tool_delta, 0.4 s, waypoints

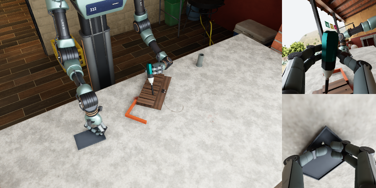R -238 960 675, 2 100 -9, 94 -5 -33, 6, tips 0 -13 130, 12 11 130, -12 11 130. L 54 792 989, -48 -35 -80, -87 31 39, 27, tips 0 23 145, 12 -21 147, -12 -21 146. Base. Camera 964, 0 70 71, 100 0 0

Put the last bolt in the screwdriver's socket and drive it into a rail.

R500500503500501502499t500503500i500498500m500498500 L500500501500499500485t500472488i500522492m500521492 B500500500
